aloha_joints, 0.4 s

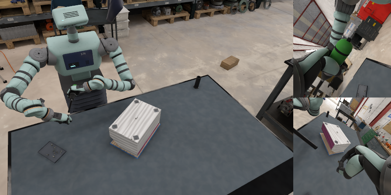R joints 67 51 -35 79 133 -102 4, 539 -175 297, -19 7 -98, 36 93 -1, 0, tips 15 34 89, 16 45 91, 6 38 53. L joints 45 20 -41 120 94 -67 -10, 314 -117 270, 1 -58 -82, 21 80 -56, 0, tips 13 -35 103, 17 -40 103, 4 -38 102. Torso joints 267. Base. Camera 1314 -112 1151, -64 34 -69, 42 90 5
[0.783, 0.348, -0.711, 2.092, 1.636, -1.166, -0.183, 0.00, 0.013, -0.035, 0.103, 0.017, -0.040, 0.103, 0.004, -0.038, 0.102, 1.176, 0.893, -0.616, 1.380, 2.318, -1.776, 0.066, 0.00, 0.015, 0.034, 0.089, 0.016, 0.045, 0.091, 0.006, 0.038, 0.053, 0.267, 0.000, 0.000, 0.000]

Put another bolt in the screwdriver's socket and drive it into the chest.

[0.905, 0.392, -0.766, 2.108, 1.605, -1.268, -0.088, 0.00, 0.019, -0.053, 0.095, 0.015, -0.019, 0.091, 0.004, -0.036, 0.101, 1.132, 0.933, -0.608, 1.502, 2.309, -1.737, 0.115, 0.00, 0.016, 0.039, 0.087, 0.017, 0.040, 0.088, 0.006, 0.038, 0.053, 0.267, 0.000, 0.000, 0.000]
